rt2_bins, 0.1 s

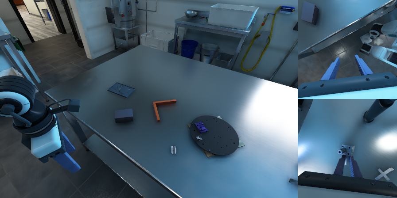R 237 -724 814, 1 0 -100, 20 98 0, 20. L 351 239 883, 1 -6 -100, -83 -55 3, 62. Base. Head 0 42. Camera 154 0 1310, 74 0 -67, 0 -100 0

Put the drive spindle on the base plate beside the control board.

0 129 131 137 130 127 131 254 131 124 130 122 128 133 96 128 128 128 128 128
